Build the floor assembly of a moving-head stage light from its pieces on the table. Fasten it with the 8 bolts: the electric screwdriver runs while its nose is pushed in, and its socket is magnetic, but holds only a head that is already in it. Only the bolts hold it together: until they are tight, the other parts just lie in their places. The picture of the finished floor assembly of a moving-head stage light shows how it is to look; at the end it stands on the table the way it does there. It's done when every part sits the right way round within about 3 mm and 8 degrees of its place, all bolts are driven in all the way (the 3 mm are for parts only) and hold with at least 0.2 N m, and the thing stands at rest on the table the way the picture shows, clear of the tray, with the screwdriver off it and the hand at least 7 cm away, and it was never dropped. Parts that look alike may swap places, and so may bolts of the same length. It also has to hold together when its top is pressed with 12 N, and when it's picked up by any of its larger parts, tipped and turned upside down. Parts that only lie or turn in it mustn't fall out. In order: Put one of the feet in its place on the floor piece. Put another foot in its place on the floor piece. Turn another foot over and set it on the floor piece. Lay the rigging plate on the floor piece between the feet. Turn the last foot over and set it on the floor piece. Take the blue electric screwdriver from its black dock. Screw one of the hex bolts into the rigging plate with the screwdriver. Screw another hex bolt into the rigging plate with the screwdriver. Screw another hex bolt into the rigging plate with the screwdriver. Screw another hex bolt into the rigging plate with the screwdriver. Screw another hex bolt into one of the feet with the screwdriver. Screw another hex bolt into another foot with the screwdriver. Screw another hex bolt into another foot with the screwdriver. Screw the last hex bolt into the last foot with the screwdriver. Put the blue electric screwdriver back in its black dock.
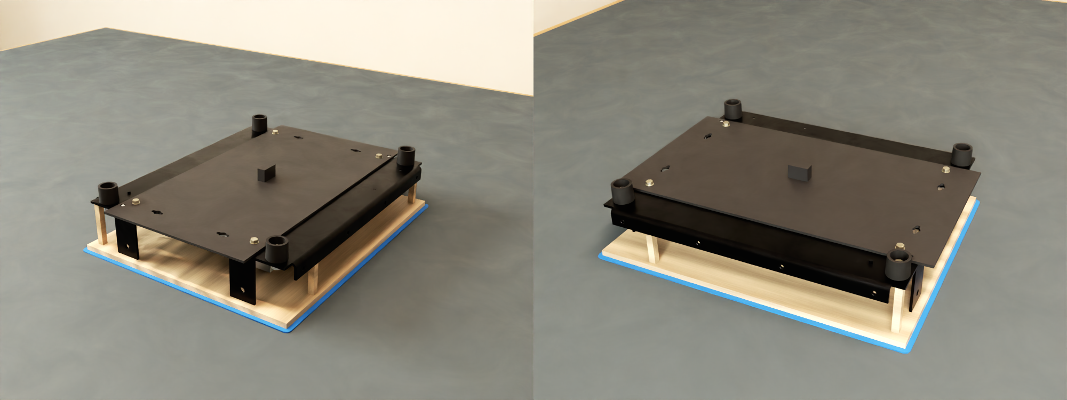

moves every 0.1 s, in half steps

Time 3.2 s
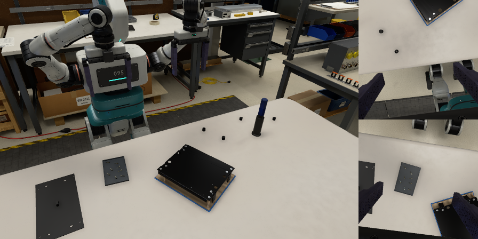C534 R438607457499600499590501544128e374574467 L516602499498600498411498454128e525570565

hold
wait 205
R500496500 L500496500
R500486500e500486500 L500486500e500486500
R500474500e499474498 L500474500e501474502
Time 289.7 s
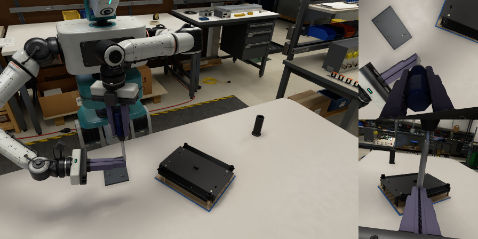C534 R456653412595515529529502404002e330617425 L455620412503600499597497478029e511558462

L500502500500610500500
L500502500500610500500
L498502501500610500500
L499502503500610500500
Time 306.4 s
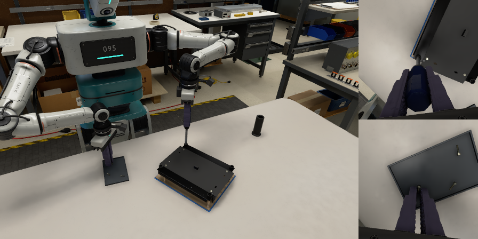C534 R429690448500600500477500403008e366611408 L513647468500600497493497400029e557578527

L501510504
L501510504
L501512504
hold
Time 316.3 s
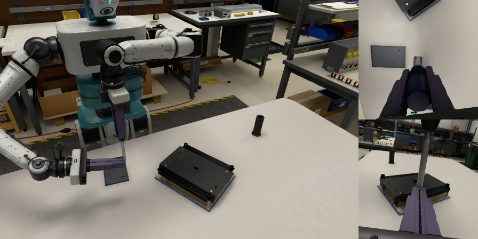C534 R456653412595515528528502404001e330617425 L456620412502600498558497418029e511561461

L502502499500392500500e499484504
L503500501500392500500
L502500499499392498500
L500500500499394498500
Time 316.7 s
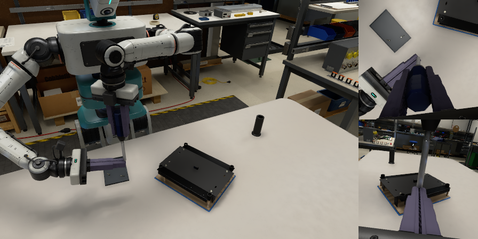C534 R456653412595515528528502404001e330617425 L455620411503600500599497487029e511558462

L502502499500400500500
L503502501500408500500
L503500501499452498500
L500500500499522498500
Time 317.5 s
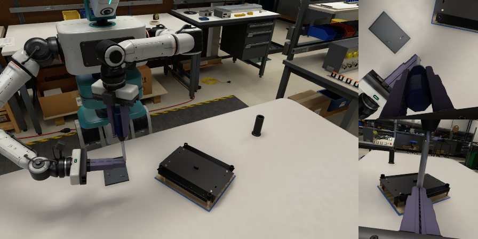C534 R456653412595515528528502404000e330617425 L455619412502600499592497461029e511559462

L498502501499608498500
L498502501500608500500
L500502500500608500500
L500500500500608500500
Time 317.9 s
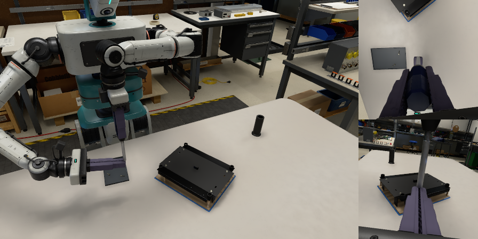C534 R456653412595515528528502404002e330617425 L456620412501600497534497406029e511561461

L500500500500590500500
L499500503500562500500
L499500503500536500500
hold
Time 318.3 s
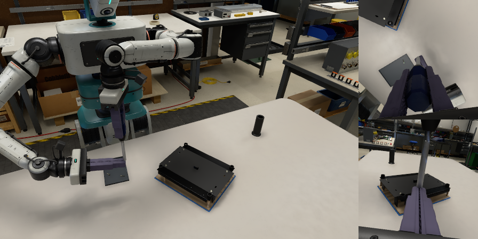C534 R456653412595515528528502404000e330617425 L457619413500600497493497400029e511563461

L500500500500502500500
hold
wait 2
R500498500500500500514
L500498500
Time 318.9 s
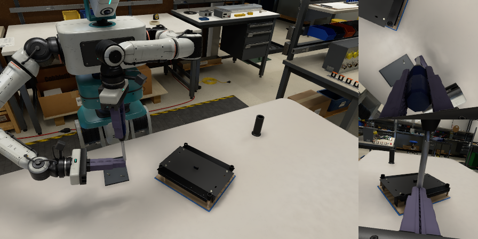C534 R456653412595515528528502404000e330617425 L457619413500600497493497400029e511563461

L500496500
hold
L500496500
hold
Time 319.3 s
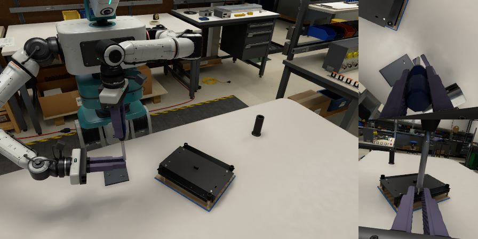C534 R456652412595515528528502404014e330617425 L457619413500600497493497400029e511562461

hold
hold
R494500500 L500490500
R477500496 L504474499
R464500494499500504497 L516472496
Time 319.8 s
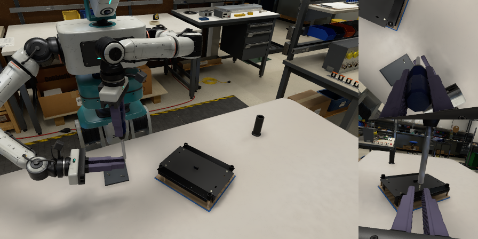C534 R454652412595515528528502404014e329616426 L457617412500600497493497400029e511561461

R465508498497500514507 L546490492
R475516507494500524500 L574510486
R483522512492498531500 L590524484
R487524516492498535500 L594528483
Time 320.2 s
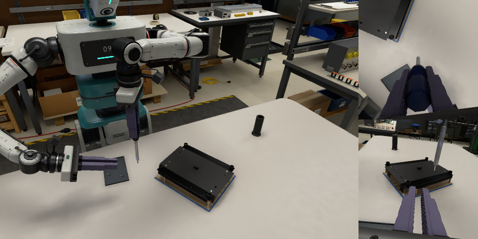C534 R448655413591531527528502404011e324608424 L472618410500600497493497400029e519563465

R486526514490500536500 L594524483
R481526513490502536500 L594522483
R478526510492506535500 L592526483
R475524507493510534500e503448480 L593526481
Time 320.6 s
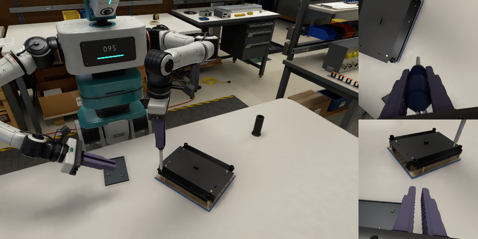C534 R444661416579556522526502403011e323597420 L492624406500600497493497400029e527567470

R472522506493514534500 L593526481
R470522505494516536500 L592524483
R470522507496514536500 L594524485
R474522503495516534500 L594526483
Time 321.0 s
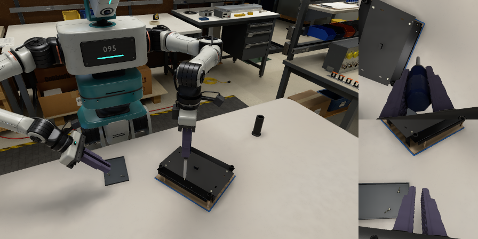C534 R438666417564576511514503401011e325589417 L513630402500600497493497400029e531570473

R475522503496520531500 L595526480
R481520505500522530500 L589526480
R483516506502526529500 L570528487
R486514507503526526500 L548526491
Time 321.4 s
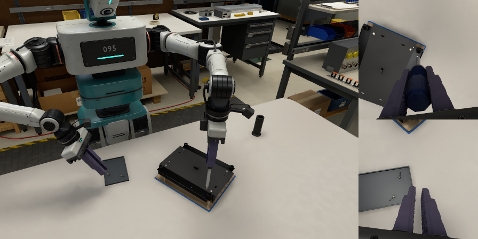C534 R433670418546589501497503400011e330590413 L532636399500600497493497400029e530573472

R486516509503526526500 L524522496
R488516513503526526500 L506518498
R490514514501526527500 L499510498
R493514515503528525500 L497504499
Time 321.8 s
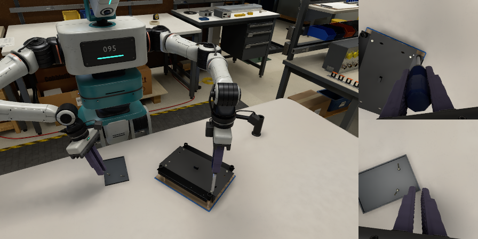C534 R431674420527596496477502403011e341592408 L535641398500600497493497400029e530575471

R496516518506530521500
R500516523507530519500
R505516526508532516500
R508516527508532516500
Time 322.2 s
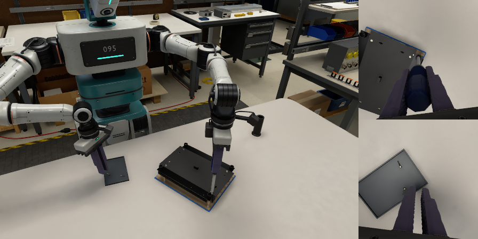C534 R431677425511599496454501411011e353596404 L535641398500600497493497400029e530576471

R510516528508532516500e555514493
R510516526507530512500
R508520523505524509500
R506522517505516507500
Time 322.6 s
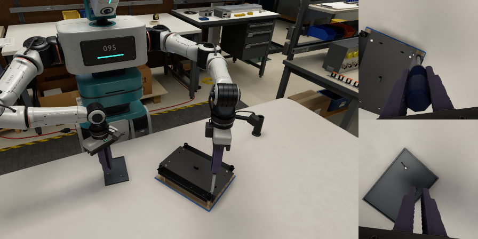C534 R434681430501600500436500424011e363600404 L535641398500600497493497400029e530575471

R503522508
R500520500
R500514500
R500506500
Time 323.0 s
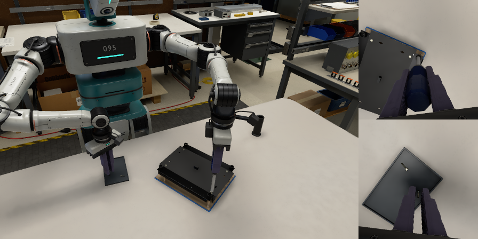C534 R434685431499600501433500426011e365602405 L535641398500600497493497400029e530575471

R500502500
R499502498
hold
R500500500
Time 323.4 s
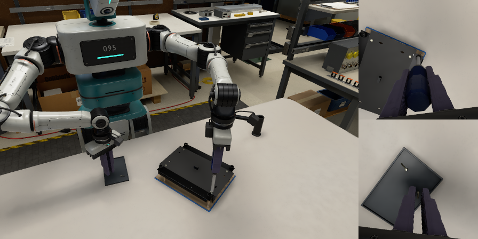C534 R434686431499600501433500425011e365602405 L535641398500600497493497400029e530575471

hold
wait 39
R500502500 L498500501
R500506500500496500500 L496504501
R500510500500490500500 L496506501
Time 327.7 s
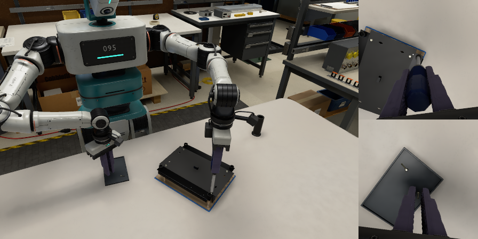C534 R434686431499600501434500425011e365602405 L534641398500600497493497400029e530576471

R499512498500488500500 L496510499
R499512498500490500500 L494510500
R500512500 L494506500
R500510500 L496502501
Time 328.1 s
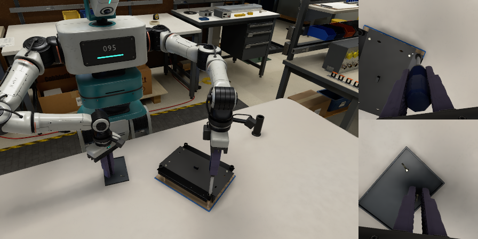C534 R434689431499600501440500420011e365603405 L533644398500600497493497400029e530577471

R498508501
R498506501 L500500500
R500506500 L500500500
R500504500500500500489 L500502500
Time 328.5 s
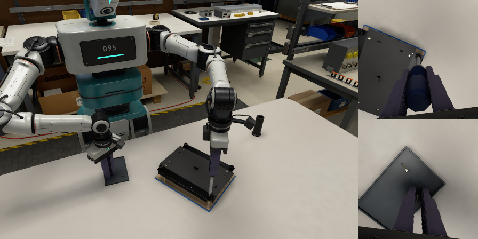C534 R434690431499600501439500420011e365604405 L533644398500600497493497400029e530577472

hold
L500502500
L500502500
L500504500
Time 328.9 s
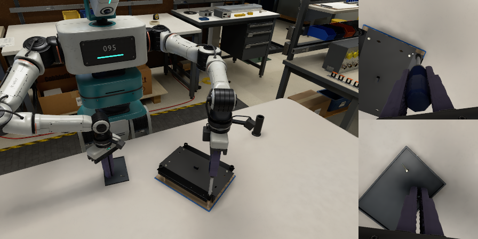C534 R434690431499600501440500420006e365604405 L533645398500600497493497400029e530577472

L500504500
L498504501
hold
R503498503 L500498500
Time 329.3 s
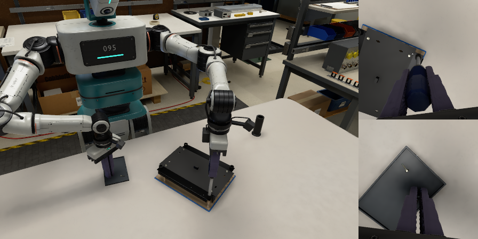C534 R434690431499600501440500420006e365604405 L533646398500600497493497400029e530578472

R511490507
R517488506
R517498506
R513506506
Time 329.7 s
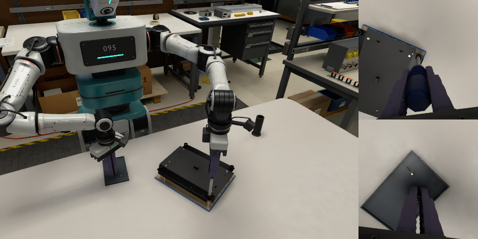C534 R437689432499600501440500420006e368604405 L533646398500600497493497400029e530578472

R505508502
R500506500
hold
R500502500499500498515
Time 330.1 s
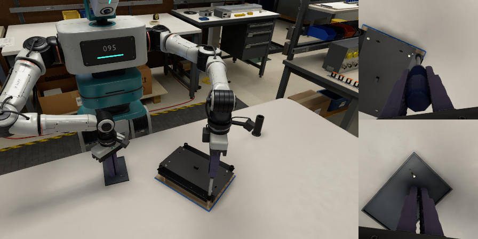C534 R438690432499600501440500420006e369605405 L533646398500600497493497400029e530578472

R501502502500500500506
R501502502500500500500
hold
hold
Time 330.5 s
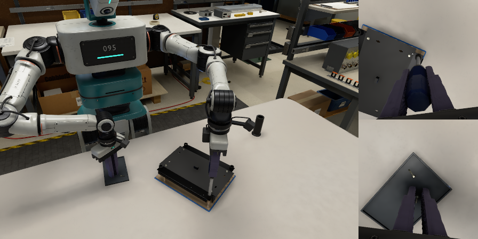C534 R438690432500600500439500420012e369605405 L533646398500600497493497400029e530578472

hold
R499502503
R497500503
R494500507
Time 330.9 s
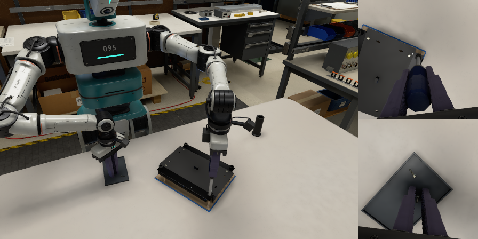C534 R437690433500600500440500420012e369605405 L533646398500600497493497400029e530578472

R489498506
R488498507
R488498509
R488500509
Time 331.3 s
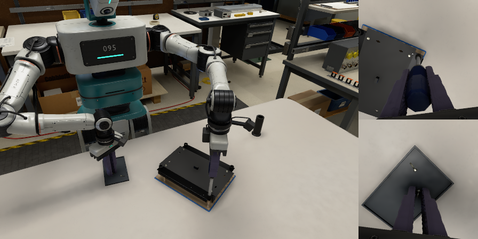C534 R435690434500600500440500420012e367605406 L533646398500600497493497400029e530578472

R492500507
R495500504500500500497
R498502501
R500504500500500500506
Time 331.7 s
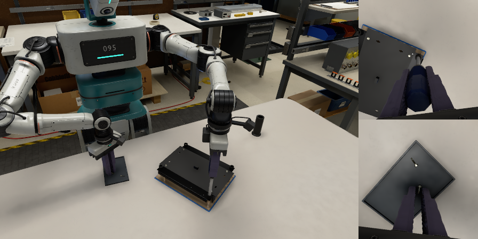C534 R434690435500600501440500420012e366605406 L533646398500600497493497400029e530578472

Re505496496
R500504500
hold
hold
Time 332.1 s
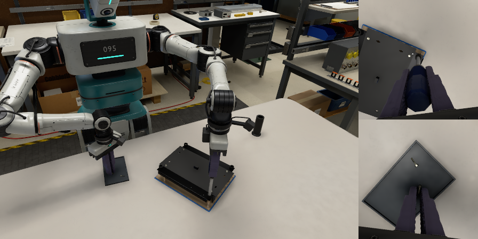C534 R434690435500600501440500420008e366605405 L533646398500600497493497400029e530578472

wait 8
L499498498
L499496498
hold
hold
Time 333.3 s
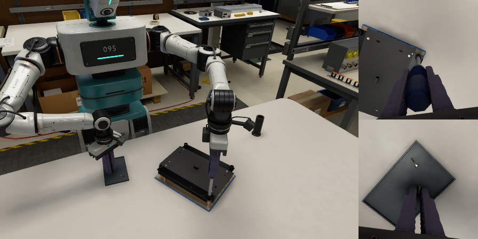C534 R434690435500600501440500420008e366605405 L533646398500600497493497400029e530578471

L500500500
hold
L500502500
L500502500
L500502500
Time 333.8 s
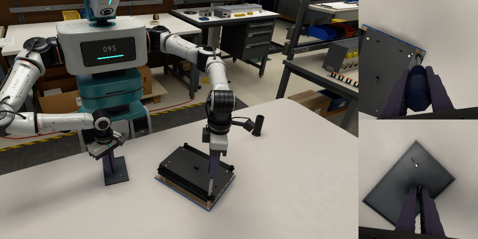C534 R434690435500600501440500420008e366605405 L533646398500600497493497400029e530578471

L500502500
L500504500
L500506500
L500510500
L500512500
hold
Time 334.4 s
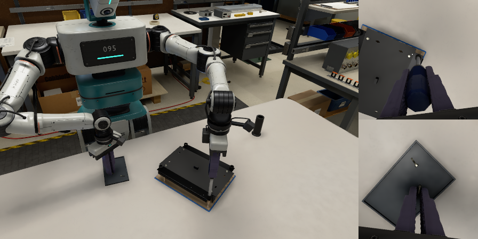C534 R434690435500600501440500420008e366605405 L533647398500600497493497400029e530578471

hold
hold
hold
hold
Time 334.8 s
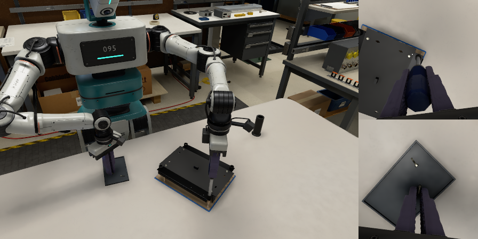C534 R434690435500600501440500420008e366605405 L533647398500600497493497400029e530579471

hold
hold
hold
hold
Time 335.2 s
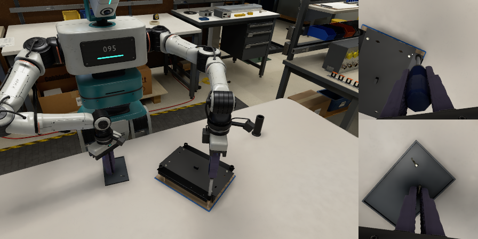C534 R434690435500600501440500420008e366605405 L533647398500600497493497400029e530579471

hold
R499504498500500500492
L499510503
hold
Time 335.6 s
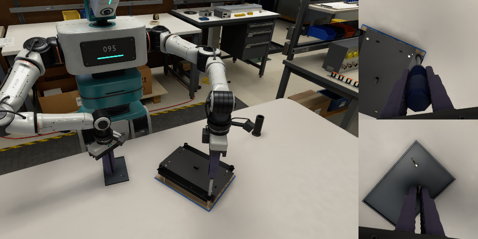C534 R434690435500600501440501420008e366605405 L533647398501600497493497400029e530579472

L499514503
hold
L499514503
R499504498
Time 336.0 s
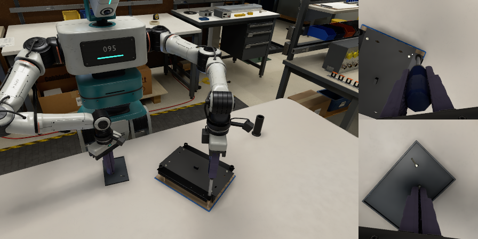C534 R434690435500600501440501420002e366605405 L533647398501600496493496400029e531579472

hold
R499496498
R499480496
R501466496499496498500 L499512504
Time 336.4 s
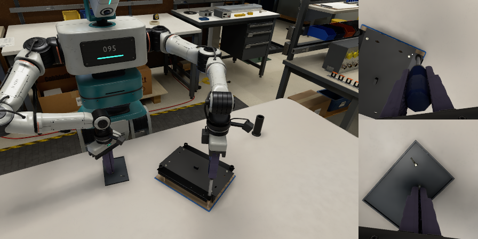C534 R434689435500600500440500420002e366604405 L533647398501600496493497400029e531579472

R500464489497488492500
R500470483494480489500
R499476475492474484500 L501512502
R500482472491470482500
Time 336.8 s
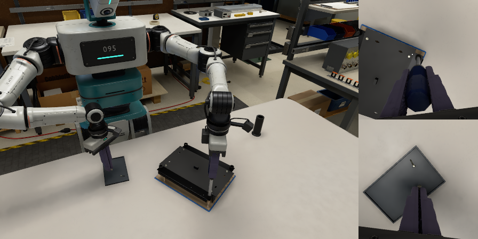C534 R433682432508600497451501413002e359599404 L533648398501600496493496400029e531579472

R502484471491468482500
R505482473492470479500
R508482476494472479500
R510482479494472477500
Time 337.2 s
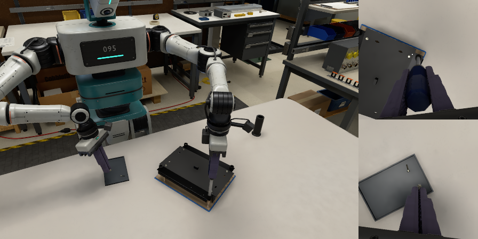C534 R434678426524597495473502404002e348595406 L533648398501600496493496400029e531579472

R512482481497472474500
R513484483499474473500
R513484484499474473500e452482520 L499512504
R515484488499474475500
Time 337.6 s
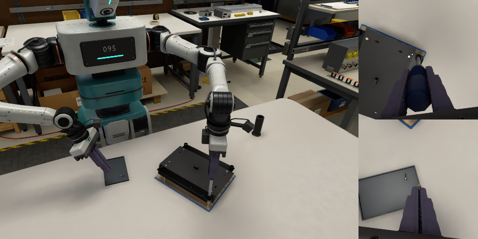C534 R436674422544590500494503400002e336592410 L533648398501600496493496400029e531579472

R515484488499474475500
R517482489500476472500 L501512502
R522480490502478470500
R527478488504482469500
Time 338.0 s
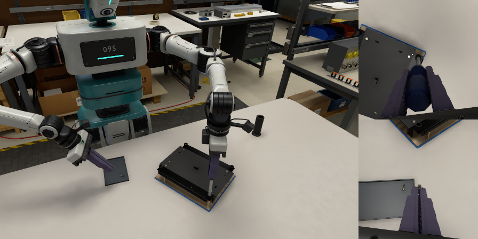C534 R440670420561579510514503401002e329590414 L533648398501600496493496400029e531579472

R532476488507486466500 L499512503
R534474488507488466500
R533472486507488466500 L499512503
R533470486506490464500
